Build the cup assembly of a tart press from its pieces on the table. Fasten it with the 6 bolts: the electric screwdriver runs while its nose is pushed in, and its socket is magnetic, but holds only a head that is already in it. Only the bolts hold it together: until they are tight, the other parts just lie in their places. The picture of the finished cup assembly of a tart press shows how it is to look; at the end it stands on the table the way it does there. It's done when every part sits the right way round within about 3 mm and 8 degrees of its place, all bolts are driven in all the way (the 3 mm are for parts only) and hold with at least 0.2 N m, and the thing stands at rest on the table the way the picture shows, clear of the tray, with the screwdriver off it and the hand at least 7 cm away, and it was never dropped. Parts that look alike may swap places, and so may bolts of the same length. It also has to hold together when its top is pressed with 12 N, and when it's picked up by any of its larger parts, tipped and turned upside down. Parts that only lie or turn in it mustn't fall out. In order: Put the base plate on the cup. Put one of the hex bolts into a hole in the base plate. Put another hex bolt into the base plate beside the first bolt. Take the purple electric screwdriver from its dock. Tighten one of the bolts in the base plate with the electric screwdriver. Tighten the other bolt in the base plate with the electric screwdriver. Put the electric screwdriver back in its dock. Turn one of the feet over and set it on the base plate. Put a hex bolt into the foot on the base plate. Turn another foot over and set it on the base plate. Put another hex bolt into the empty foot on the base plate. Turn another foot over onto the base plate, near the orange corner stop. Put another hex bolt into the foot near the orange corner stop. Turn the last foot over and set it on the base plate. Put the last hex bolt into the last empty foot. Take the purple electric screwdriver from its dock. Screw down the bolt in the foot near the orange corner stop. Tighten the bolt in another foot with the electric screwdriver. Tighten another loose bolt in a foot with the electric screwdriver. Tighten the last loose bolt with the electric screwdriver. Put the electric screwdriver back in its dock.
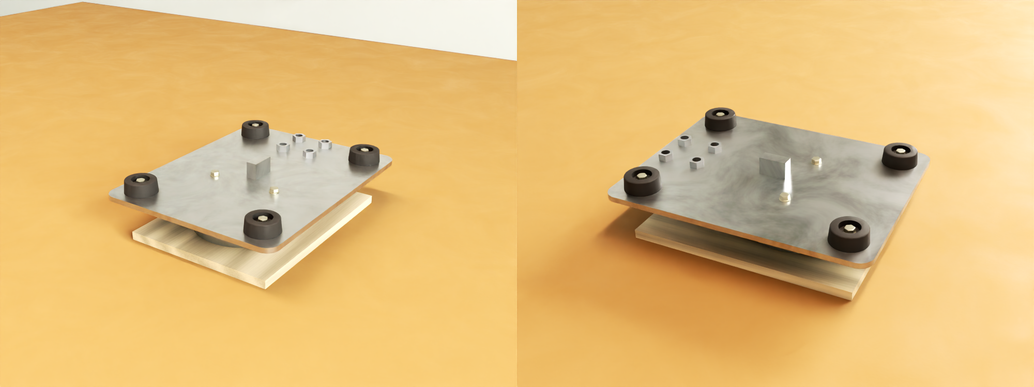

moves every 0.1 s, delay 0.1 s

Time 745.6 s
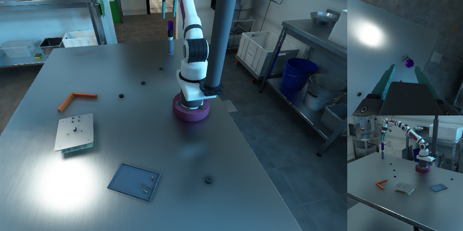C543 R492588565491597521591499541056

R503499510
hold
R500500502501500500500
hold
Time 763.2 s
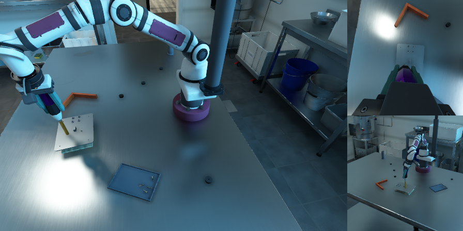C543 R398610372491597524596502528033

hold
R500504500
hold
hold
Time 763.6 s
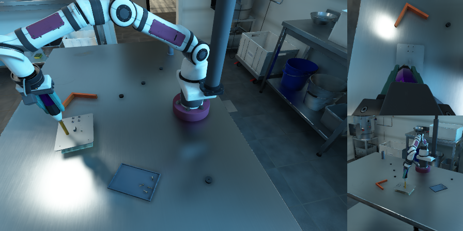C543 R398610372491596525596502528033

hold
hold
hold
hold
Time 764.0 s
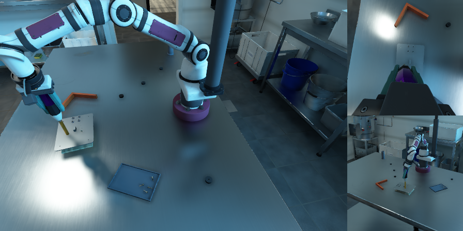C543 R398610372491596525596502528033

hold
R500503501
R500504501
R500504500
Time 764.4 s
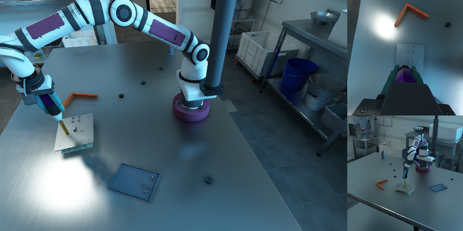C543 R398611372491597525596502528033

R500504500
hold
hold
R500504501
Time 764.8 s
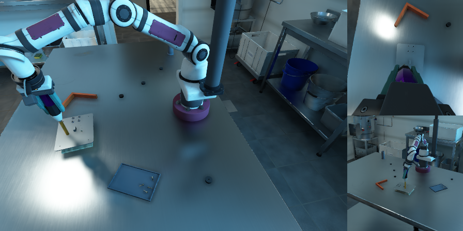C543 R398611372491596525596502528033

hold
R500504500
hold
hold
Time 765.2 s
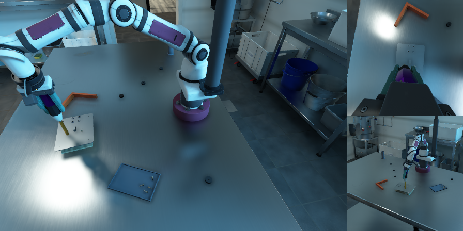C543 R398611372491596525596502528033

hold
R500504501
hold
hold
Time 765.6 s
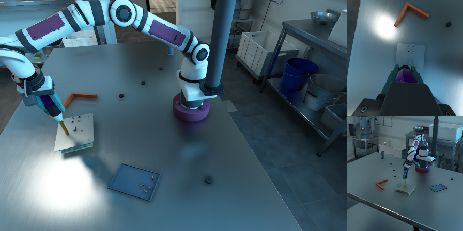C543 R398611372491597525596502528033

R500504500
hold
hold
hold
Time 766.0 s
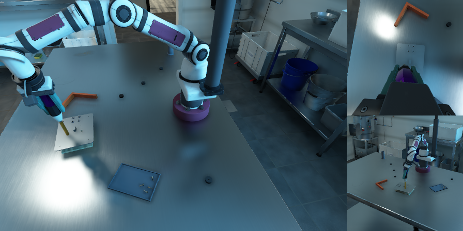C543 R398611372491596525596502528033

hold
hold
R500504501
hold
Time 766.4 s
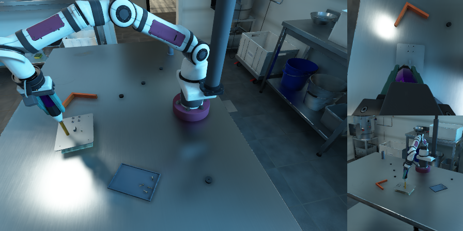C543 R398611372491596525596502528033

R500504500
R500504500
hold
hold
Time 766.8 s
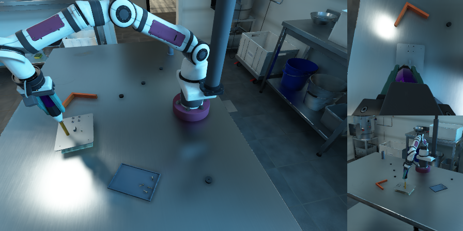C543 R398612372491596525596502528033

hold
hold
R500504500
hold
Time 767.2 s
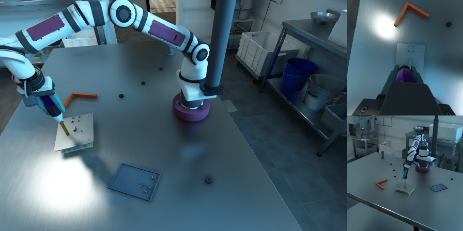C543 R398612372491596525596502528033

hold
hold
hold
hold
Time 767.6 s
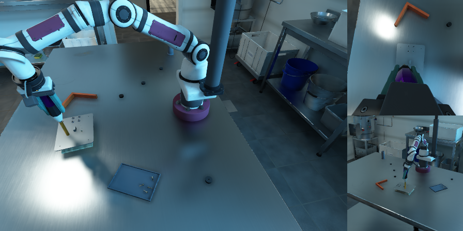C543 R398612372491596525596502528033

hold
hold
hold
hold
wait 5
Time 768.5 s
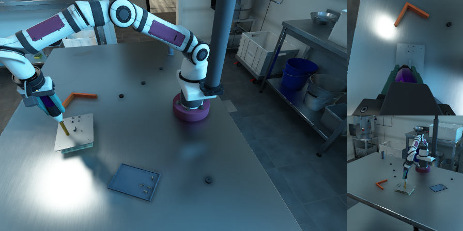C543 R398612372491596525596502528033

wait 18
R500503501
R500500501
R500497501
R500496500
